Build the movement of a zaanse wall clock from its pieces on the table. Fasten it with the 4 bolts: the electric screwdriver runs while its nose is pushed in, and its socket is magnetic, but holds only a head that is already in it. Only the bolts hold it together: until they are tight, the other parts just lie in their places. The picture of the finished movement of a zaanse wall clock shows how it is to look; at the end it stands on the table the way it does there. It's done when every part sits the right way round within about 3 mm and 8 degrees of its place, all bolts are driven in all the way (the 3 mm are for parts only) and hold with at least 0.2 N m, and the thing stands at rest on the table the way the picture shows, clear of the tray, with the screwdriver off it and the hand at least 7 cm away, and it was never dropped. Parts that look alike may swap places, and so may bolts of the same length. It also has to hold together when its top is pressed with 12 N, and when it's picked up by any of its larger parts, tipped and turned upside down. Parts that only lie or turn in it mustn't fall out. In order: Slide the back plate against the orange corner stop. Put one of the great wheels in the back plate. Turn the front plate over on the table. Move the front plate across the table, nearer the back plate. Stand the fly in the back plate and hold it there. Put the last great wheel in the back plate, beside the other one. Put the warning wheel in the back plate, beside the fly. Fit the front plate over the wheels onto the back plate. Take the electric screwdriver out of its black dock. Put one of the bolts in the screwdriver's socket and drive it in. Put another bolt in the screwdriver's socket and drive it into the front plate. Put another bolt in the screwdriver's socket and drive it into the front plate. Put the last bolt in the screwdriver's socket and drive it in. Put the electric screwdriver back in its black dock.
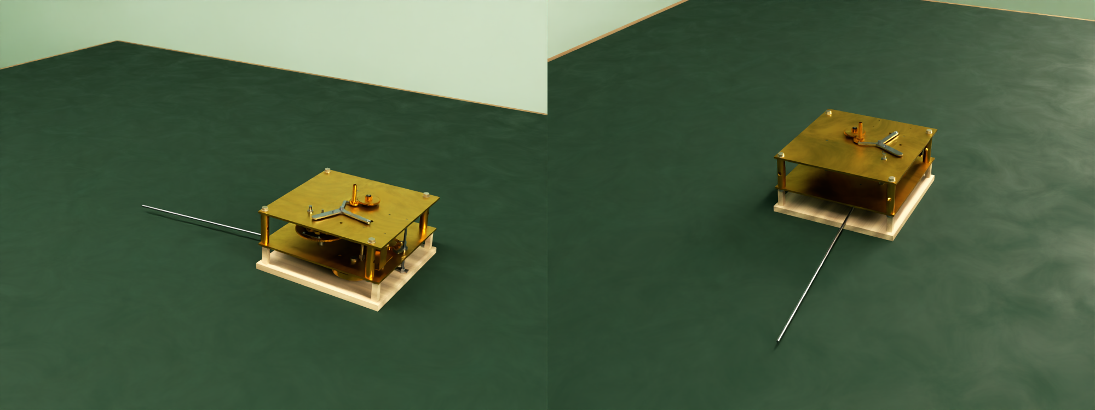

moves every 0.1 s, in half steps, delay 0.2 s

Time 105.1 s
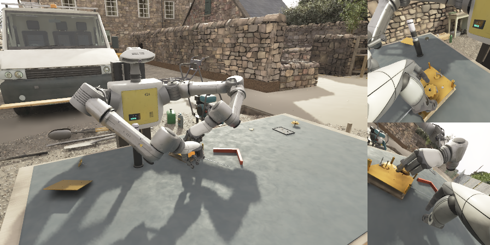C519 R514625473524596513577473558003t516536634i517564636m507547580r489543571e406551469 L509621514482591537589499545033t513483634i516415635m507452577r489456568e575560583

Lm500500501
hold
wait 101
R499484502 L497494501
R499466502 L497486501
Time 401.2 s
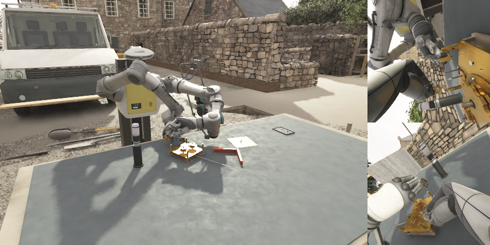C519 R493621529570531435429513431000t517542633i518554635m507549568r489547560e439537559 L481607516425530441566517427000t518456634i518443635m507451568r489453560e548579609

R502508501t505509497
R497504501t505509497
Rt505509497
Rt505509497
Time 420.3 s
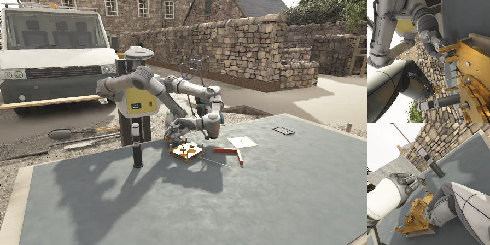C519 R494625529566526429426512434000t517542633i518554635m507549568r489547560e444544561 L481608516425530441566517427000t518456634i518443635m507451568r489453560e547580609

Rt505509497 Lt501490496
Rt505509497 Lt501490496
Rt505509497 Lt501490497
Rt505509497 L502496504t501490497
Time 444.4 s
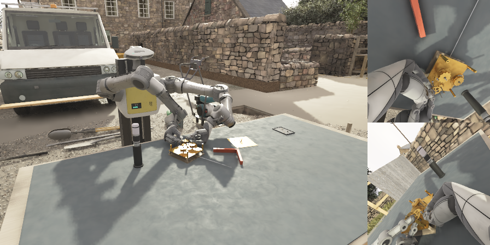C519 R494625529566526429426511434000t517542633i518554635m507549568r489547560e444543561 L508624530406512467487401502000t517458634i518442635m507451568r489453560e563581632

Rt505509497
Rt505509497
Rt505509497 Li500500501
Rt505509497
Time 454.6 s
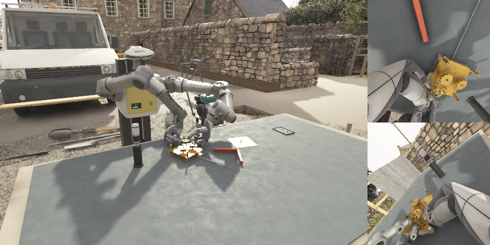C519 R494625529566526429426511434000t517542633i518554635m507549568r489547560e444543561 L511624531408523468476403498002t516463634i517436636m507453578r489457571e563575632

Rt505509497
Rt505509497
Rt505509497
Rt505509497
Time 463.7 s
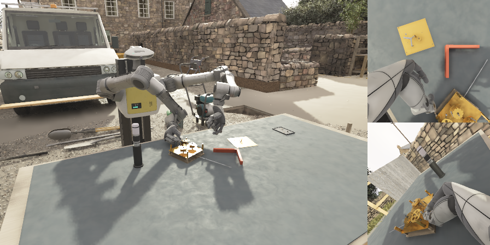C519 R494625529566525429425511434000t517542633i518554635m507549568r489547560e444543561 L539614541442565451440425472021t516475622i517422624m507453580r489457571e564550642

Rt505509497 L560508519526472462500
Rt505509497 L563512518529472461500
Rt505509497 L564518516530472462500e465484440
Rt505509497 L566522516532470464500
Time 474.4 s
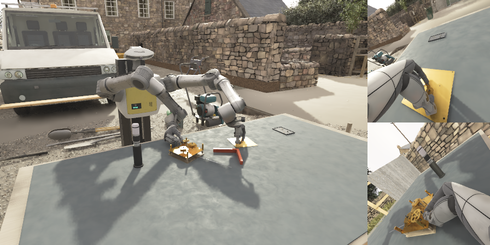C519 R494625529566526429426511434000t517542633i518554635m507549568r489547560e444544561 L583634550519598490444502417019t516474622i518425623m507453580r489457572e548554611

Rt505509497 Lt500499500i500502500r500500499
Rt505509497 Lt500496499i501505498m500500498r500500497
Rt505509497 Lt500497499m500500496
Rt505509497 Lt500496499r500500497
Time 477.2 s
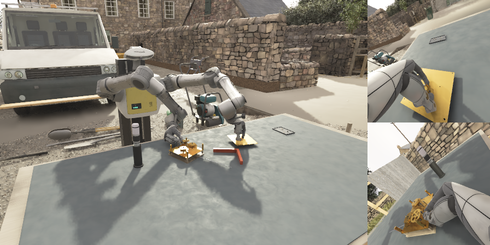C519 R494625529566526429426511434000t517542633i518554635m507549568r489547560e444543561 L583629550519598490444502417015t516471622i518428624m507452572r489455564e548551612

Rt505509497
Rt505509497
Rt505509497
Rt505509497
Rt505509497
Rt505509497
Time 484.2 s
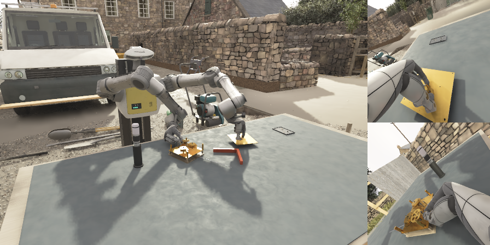C519 R494625529566526429426511434000t517542633i518554635m507549568r489547560e444543561 L583628550519598490444502417015t516471623i518428624m507452572r489455564e548550613

Rt505509497 L494434498500502500500
Rt505509497 L480440494498508499500
Rt505509497 L463454487498514499500
Rt505509497 L447468479500518500500
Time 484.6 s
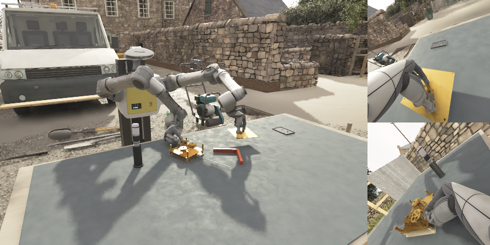C519 R494625529566526429426511434000t517542633i518554635m507549568r489547560e444543561 L582617549519598489443502418015t516471623i518428624m507452572r489455564e547545614

Rt505509497 L437478472500522500500
Rt505509497 L433482471498524499500
Rt505508497 L432482476498526499500
Rt505508497 L433482474498526499500e477480487
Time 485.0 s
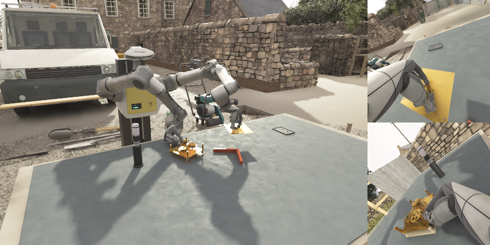C519 R494625529566526429425511434000t517542633i518554635m507549568r489547560e444544561 L573610545518597486433502426015t516471623i518428624m507452572r489455564e545539614

Rt505509497 L434482472498524499500
Rt505509497 L433486471498524499500
Rt505509498 L433488471499526502500
Rt505509498 L433490471499526502500
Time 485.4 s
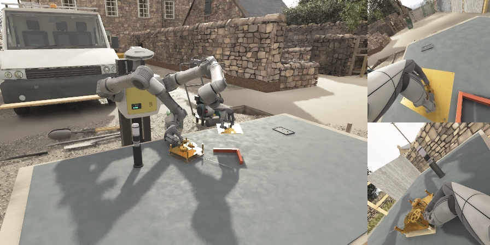C519 R494625529566526429425511434000t517542633i518554635m507549568r489547560e444544561 L560608539516597482420502439015t516471623i518428624m507452572r489455564e540534612

Rt505509497 L430492472498524499500
Rt505509497 L430494472498524499500
Rt505509497 L433496471497526501500
Rt505509497 L433498471497526501500
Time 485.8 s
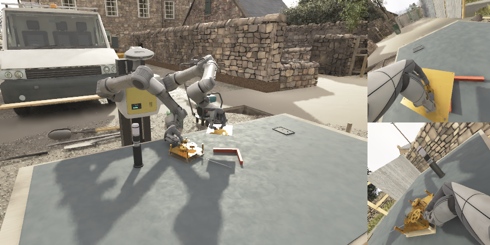C519 R494625529566526429425511434000t517542634i518554635m507549568r489547560e444544561 L546606532512597478411501455015t516471623i518428624m507452572r489455564e536532609

Rt505508497 L430500472497526501500
Rt505509497 L430504472497524501500
Rt505509497 L433508471497524501500
Rt505509497 L433510471498526499500
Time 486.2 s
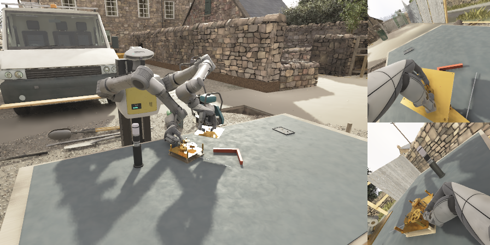C519 R494625529566526429426511434000t517542633i518554635m507549568r489547560e444544561 L532607525507597475404500473015t516471623i518428624m507452572r489455564e532532605

Rt505509497 L433510471498526499500
Rt505509497 L434510472497524501500
Rt505509497 L439510476499522502500
Rt505509497 L456514483499516502500
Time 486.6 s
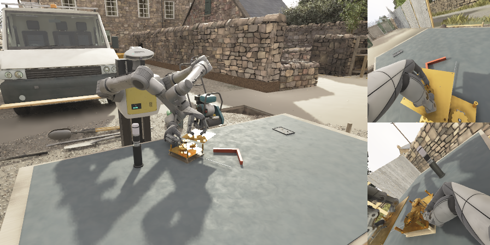C519 R494625529566526429425511434000t517542633i518554635m507549568r489547560e444544561 L518610518503596473400500491015t516471623i518428624m507452572r489455564e526533600

Rt505509497 L477516492
Rt505509497 L491512499
Rt505509497 L498506503498502499500
Rt505509497
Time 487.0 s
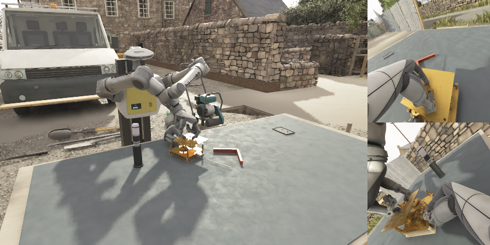C519 R494625529566526430426512434000t517542633i518554635m507549568r489547560e444544561 L509613513499596473400500503015t516471623i518428624m507452572r489455564e523535597

Rt505509497 L501498503
Rt505509497
Rt505509497
Rt505509497
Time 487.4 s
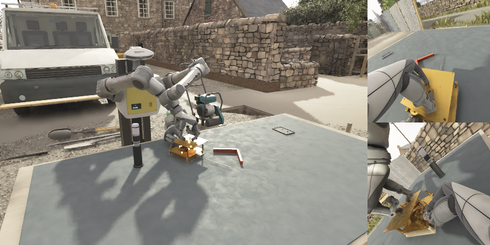C519 R494625529566526430426512434000t517542633i518554635m507549568r489547560e444544561 L509615513499596472400500503015t516471623i518428624m507452572r489455564e523536597

Rt505509497
Rt505509497 Lt501494498i501506498
Rt505509497
Rt505509497
Rt505509497
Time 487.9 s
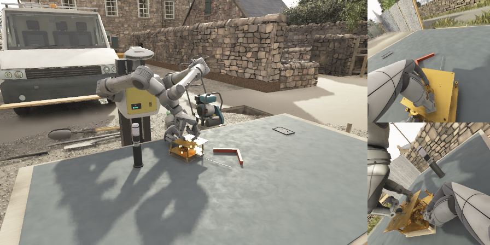C519 R494625529566526430426512434000t517542633i518554635m507549568r489547560e444544561 L509615513499596472400500503015t516471623i518428624m507452572r489455564e523536597

Rt505509497 Lt500494499
Rt505509497
Rt505509497
Rt505509497
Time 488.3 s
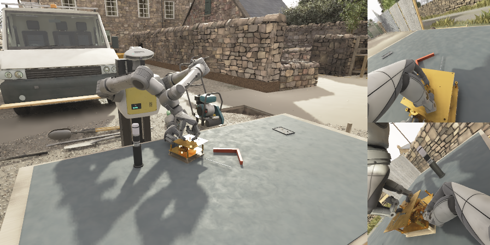C519 R494625529566526430426512434000t517542633i518554635m507549568r489547560e444544561 L509615513499596472400500503015t516471623i518428624m507452572r489455564e523536597

Rt505509497
Rt505509497
Rt505509497
Rt505509497
Rt505509497
Rt505509497
Rt505509497
Rt505509497
Rt505509497
Rt505509497
Rt505509497
Rt505509497
Rt505509497
Rt505509497
Rt505509497
Rt505509497
Rt505509497
Rt505509497
Rt505509497
Rt505509497
Rt505509497
Rt505509497
Rt505509497
Rt505509497
Rt505509497
Rt505509497
Rt505509497
Rt505509497
Rt505509497
Rt505509497
Rt505509497
Rt505509497
Rt505509497
Rt505509497
Rt505509497 L494498501
Rt505509497 L492498502
Rt505509497 L488500504
Rt505509497 L485500504
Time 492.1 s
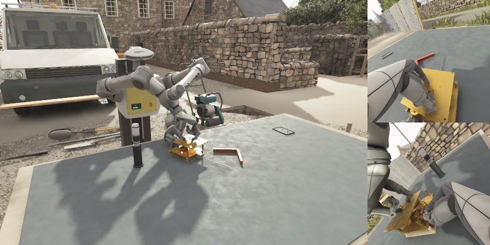C519 R494625529566526429426512434000t517542633i518554635m507549568r489547560e444544561 L508615513499596472400500503014t516471623i518428624m507452572r489455564e523536597

Rt505509497 L481500504
Rt505509497 L481500504e488500492
Rt505509497 L483502503
Rt505509497 L486502503
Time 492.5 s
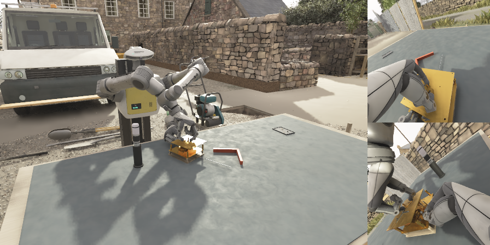C519 R494625529566526429426512434000t517542633i518554635m507549568r489547560e444544561 L506616513499596472400500503014t516471623i518428624m507452572r489455564e521536596

Rt505509497 L491502503
Rt505509497 L496500502
Rt505509497 L499500502
Rt505509497 L499500502
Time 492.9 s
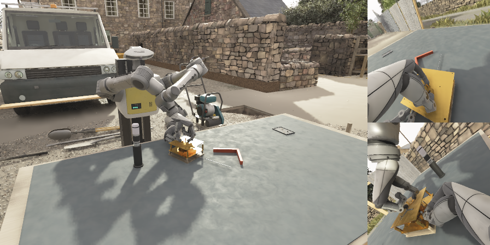C519 R494625529566526430426512434000t517542633i518554635m507549568r489547560e444544561 L503617514499596472400500503014t516471623i518428624m507452572r489455564e520536595

Rt505509497
Rt505509497
Rt505509497
Rt505509497
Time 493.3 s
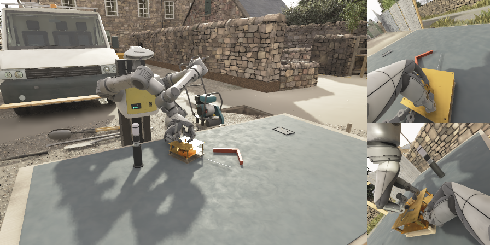C519 R494625529566526430426512434000t517542633i518554635m507549568r489547560e444544561 L503617514499596472400500503014t516471623i518428624m507452572r489455564e520536595

Rt505509497
Rt505509497
Rt505509497
Rt505509497
Rt505509497
Rt505509497
Rt505509497
Rt505509497
Rt505509497
Rt505509497
Rt505509497
Rt505509497
Rt505509497
Rt505509497
Rt505509497
Rt505509497
Rt505509497
Rt505509497
Rt505509497
Rt505509497
Rt505509497
Rt505509497
Rt505509497
Rt505509497
Rt505509497
Rt505509497
Rt505509497
Rt505509497
Rt505509497
Rt505509497
Rt505509497 L498496503501500503500
Rt505509497 L498496503501502503500
Rt505509497
Rt505509497
Rt505509497
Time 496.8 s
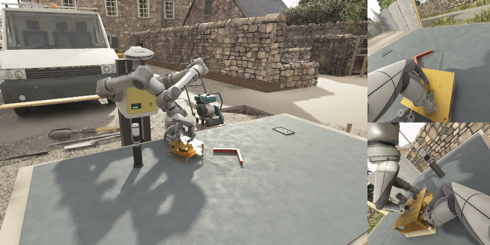C519 R494625529566526430426512434000t517542633i518554635m507549568r489547560e444544561 L503617514497596472400499504014t516470623i518428624m507452572r489455564e521536595

Rt505509497
Rt505509497
Rt505509497
Rt505509497
Rt505509497
Rt505509497
Rt505509497
Rt505509497
Rt505509497
Rt505509497
Rt505509497
Rt505509497
Rt505509497
Rt505509497 L499494504
Rt505509497
Rt505509498 L499494502
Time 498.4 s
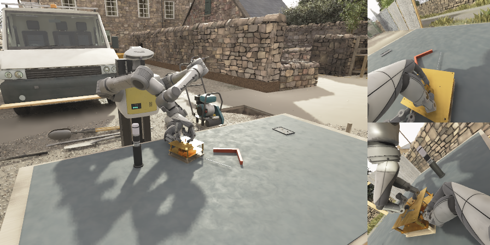C519 R494625529566526430426512434000t517542633i518554635m507549568r489547560e444544561 L503617514497596472400499504014t516470623i518428624m507452572r489455564e521536595

Rt505509497 L498496499
Rt505509497
Rt505509497
Rt505508497
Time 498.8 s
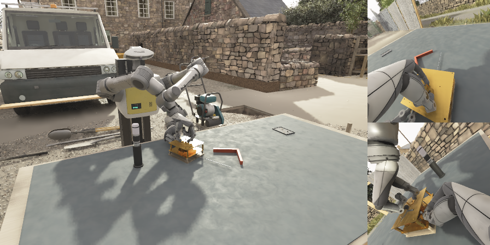C519 R494625529566526429426512434000t517542634i518554635m507549568r489547560e444544561 L503617514497596472400499504014t516470623i518428624m507452572r489455564e521536595

Rt505508497
Rt505509497
Rt505509497
Rt505509498
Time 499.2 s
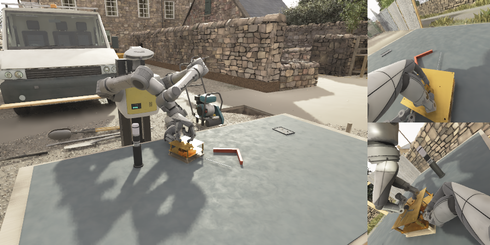C519 R494625529566526430426512434000t517542633i518554635m507549568r489547560e444544561 L503617514497596472400499504014t516470623i518428624m507452572r489455564e521536595

Rt505509498
Rt505509497
Rt505509497
Rt505509497
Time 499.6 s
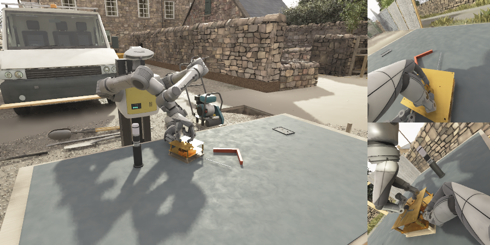C519 R494625529566526429426512434000t517542634i518554635m507549568r489547560e444544561 L503617514497596472400499504014t516470623i518428624m507452572r489455564e521536595

Rt505509497
Rt505508497
Rt505508497
Rt505509497
Rt505509497
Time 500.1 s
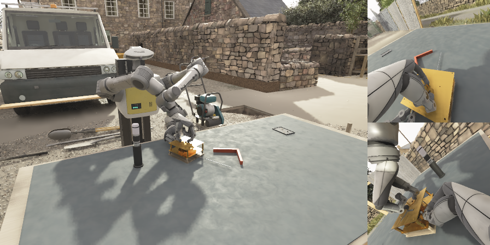C519 R494625529566526430426512434000t517542633i518554635m507549568r489547560e444544561 L503617514497596472400499504014t516470623i518428624m507452572r489455564e521536595

Rt505509497
Rt505509497 L497498501
Rt505509497
Rt505509497 L499498502
Rt505509497
Rt505509497
Rt505509497
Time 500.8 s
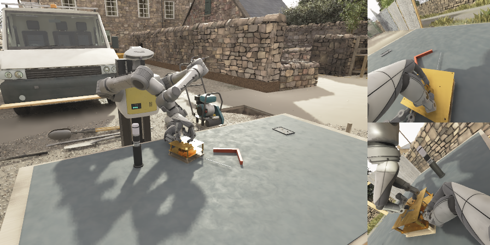C519 R494625529566526430426512434000t517542633i518554635m507549568r489547560e444544561 L503618514497596472400499504014t516470623i518428624m507452572r489455564e521536595

Rt505509497
Rt505509498
Rt505509498
Rt505509497
Rt505509497
Rt505508497
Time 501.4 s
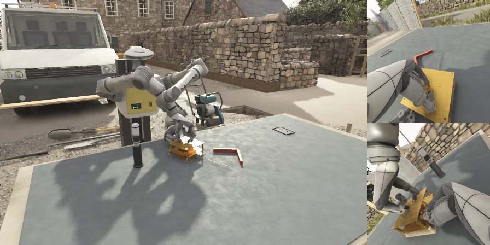C519 R494625529566526429426512434000t517542634i518554635m507549568r489547560e444544561 L503618514497596472400499504014t516470623i518428624m507452572r489455564e521536595

Rt505509497
Rt505509497
Rt505509497
Rt505509497
Rt505509497
Rt505509497
Rt505509497
Rt505509497
Rt505509497
Rt505509497
Rt505509497
Rt505509497
Rt505509497
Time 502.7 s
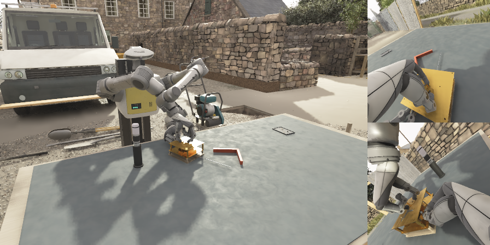C519 R494625529566526430426512434000t517542634i518554635m507549568r489547560e444544561 L503618514497596472400499504014t516470623i518428624m507452572r489455564e521536595

Rt505509497
Rt505509497
Rt505509497
Rt505509497
Rt505509497
Rt505509497
Rt505509497
Rt505509497
Rt505509497
Rt505509497
Rt505509497
Rt505509497
Rt505509497
Rt505509497
Rt505509497
Rt505509497
Rt505509497 L499494502
Rt505509497 L499492502
Rt505509497 L497494501
Rt505509497 Lt500495498
Rt505509497
Rt505509497 L498496503
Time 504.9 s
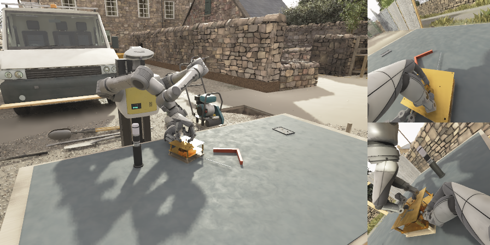C519 R494625529566526430426512434000t517542634i518554635m507549568r489547560e444544561 L503617514497596472400499504014t516470623i518428624m507452572r489455564e521536595

Rt505509497
Rt505509497
Rt505509497
Rt505509497
